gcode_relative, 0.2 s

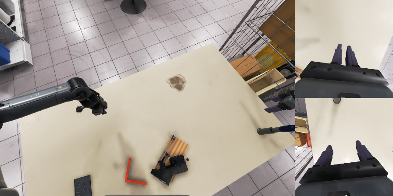R 417 -663 271, 0 0 -100, -73 68 0, 72. L 418 273 146, 0 0 -100, 99 17 0, 16. Base. Head 0 69. Camera 216 0 888, 36 0 -93, 0 -100 0

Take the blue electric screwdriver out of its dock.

T1 G91 G1 X-24.1 Y-33.2 Z3.0 A0.1 B0.0 C-3.1 S74.9
